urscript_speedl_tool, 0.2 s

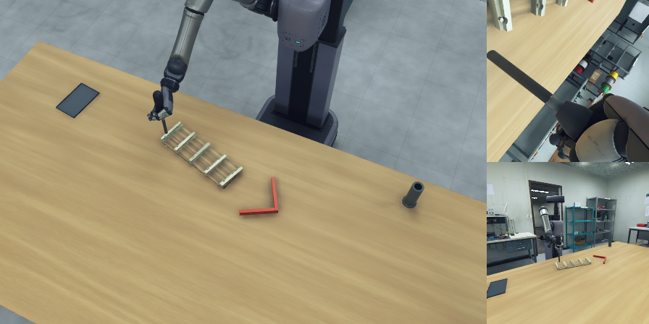R -328 1375 1039, -81 38 -45, 51 7 -86, 0, tips 12 40 100, 19 37 103, 4 31 98, -9 34 66. Base. Camera 1552, -1 85 53, 100 1 0

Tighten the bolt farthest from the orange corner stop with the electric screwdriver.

speedl(in_tool([0.000, -0.001, -0.002, 0.00, -0.01, 0.01]), a=5)
rq_move(255)
set_thumb([0.000, 0.000, 0.000])
set_index([0.000, 0.000, 0.000])
set_middle([0.000, 0.000, 0.000])
set_ring([0.000, 0.000, 0.000])
set_base([-0.142, 0.001, 0.00])
